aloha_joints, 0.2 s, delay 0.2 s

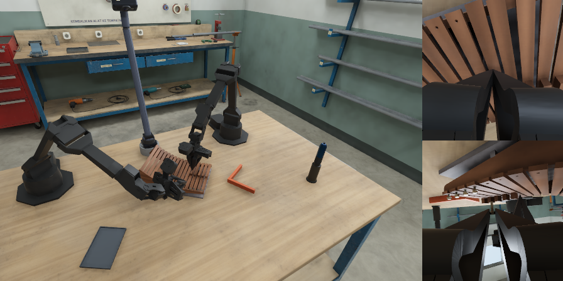R joints 41 42 80 78 61 -111, 374 31 75, -32 86 -40, -94 -33 4, 6. L joints 58 11 113 0 41 0, 280 114 48, 14 -23 -96, 85 53 0, 0. Camera 1048 -253 751, -72 43 -54, 49 87 4
[1.018, 0.188, 1.974, -0.002, 0.709, 0.000, 0.00, 0.710, 0.726, 1.389, 1.363, 1.070, -1.945, 0.09]

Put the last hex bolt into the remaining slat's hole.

[1.018, 0.188, 1.975, -0.002, 0.709, 0.000, 0.00, 0.710, 0.731, 1.389, 1.373, 1.067, -1.960, 0.02]
